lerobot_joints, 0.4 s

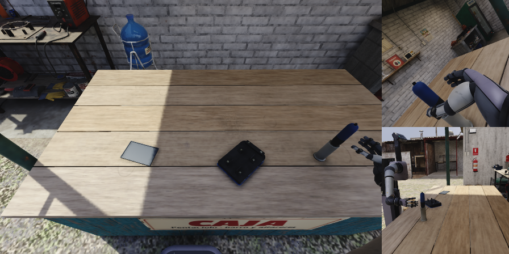R joints 106 68 -12 55 -70 68 131, 463 -613 170, 87 50 2, 50 -86 -9, 70, tips 12 -2 104, 17 81 105, 3 81 105, -10 81 102. Torso joints 754. Base. Head 0 50. Camera 127 -3 663, 64 0 -77, 0 -100 0
{"j1.pos": 105.5, "j2.pos": 67.9, "j3.pos": -11.5, "j4.pos": 55.2, "j5.pos": -70.1, "j6.pos": 68.3, "j7.pos": 131.1, "grip.pos": 87, "thumb_x.pos": 12.2, "thumb_y.pos": -1.8, "thumb_z.pos": 104.2, "index_x.pos": 17.3, "index_y.pos": 80.7, "index_z.pos": 105.2, "middle_x.pos": 3.0, "middle_y.pos": 80.7, "middle_z.pos": 104.9, "ring_x.pos": -10.5, "ring_y.pos": 81.3, "ring_z.pos": 102.1, "t1.pos": 753.9, "forward.pos": 0.0, "left.pos": 0.0, "turn_left.pos": 0.0, "pan.pos": 0.0, "tilt.pos": 49.9}

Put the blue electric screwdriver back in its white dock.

{"done": true}
